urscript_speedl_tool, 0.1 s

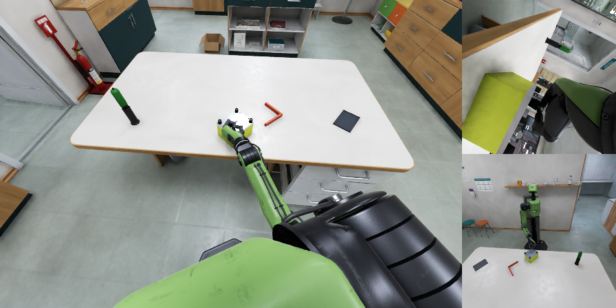R 20 552 535, 28 18 94, -96 0 29, 0, tips 18 37 107, 19 52 108, 6 44 74, -10 40 66. Base. Head -22 56. Camera 1435, 0 83 56, 100 0 0

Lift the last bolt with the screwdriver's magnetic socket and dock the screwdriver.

speedl(in_tool([0.000, 0.000, 0.000, 0.00, 0.00, 0.00]), a=5)
rq_move(254)
set_thumb([0.000, 0.017, 0.001])
set_index([0.000, 0.000, 0.000])
set_middle([0.000, 0.000, 0.000])
set_ring([0.000, 0.000, 0.000])
set_base([0.000, 0.000, 0.00])
set_head([0.00, 0.00])
